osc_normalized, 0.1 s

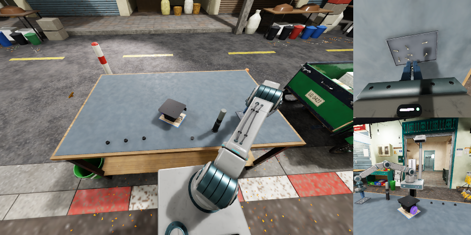R 540 -449 57, -1 15 -99, -100 4 2, 6. Base. Camera -1 142 752, 62 -6 -78, -10 -99 0

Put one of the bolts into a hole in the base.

[0.017, 0.114, 0.029, 0.064, 0.043, -0.154, 1.00, 0.000, 0.000, 0.000]
